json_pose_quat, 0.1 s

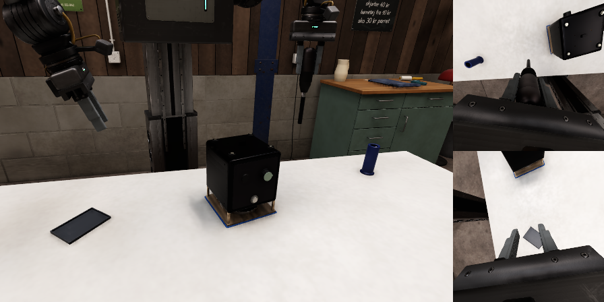R 402 -266 276, -2 33 -94, 99 -9 -5, 40. L 413 275 372, 1 0 -100, -46 -89 0, 35. Base. Camera 1010 -241 447, -83 38 -40, 41 91 2
{"right": {"position": [0.402, -0.266, 0.276], "rotation": [0.133, -0.729, -0.663, -0.106], "gripper": 0.040}, "left": {"position": [0.413, 0.275, 0.372], "rotation": [0.001, 0.971, -0.239, 0.005], "gripper": 0.035}, "base": [0.000, 0.000, 0.000]}

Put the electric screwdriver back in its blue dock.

{"right": {"position": [0.401, -0.266, 0.274]}, "left": {"position": [0.419, 0.332, 0.366], "rotation": [-0.003, 0.956, -0.294, 0.006], "gripper": 0.000}}
